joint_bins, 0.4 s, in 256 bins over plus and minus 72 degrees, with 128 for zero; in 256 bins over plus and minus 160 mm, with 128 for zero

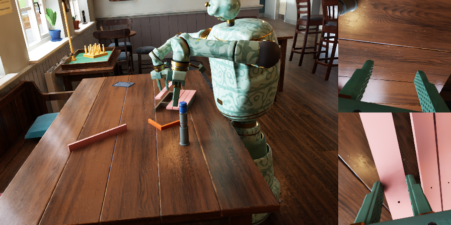R joints 64 81 -66 125 118 -101 20, 356 -349 92, -12 9 -99, -80 58 15, 34. L joints 128 61 -106 108 128 -103 57, 514 320 271, 21 0 -98, 34 94 7, 62. Torso joints 259. Base. Camera 862 1346 683, -27 -88 -39, -94 32 -6

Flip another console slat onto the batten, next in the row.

127 126 127 130 125 129 132 55 128 128 128 128 128 128 128 144 128 128 128 128
